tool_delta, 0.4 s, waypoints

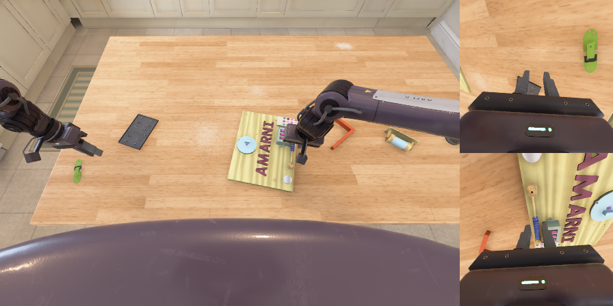R 229 626 364, 5 97 25, -98 0 21, 23. L -452 610 323, 36 93 0, -92 36 15, 29. Base. Head 0 62. Camera 694, 0 88 47, 100 0 0

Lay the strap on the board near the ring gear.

R500500500 L531605480461498459500 B500500500 E500499
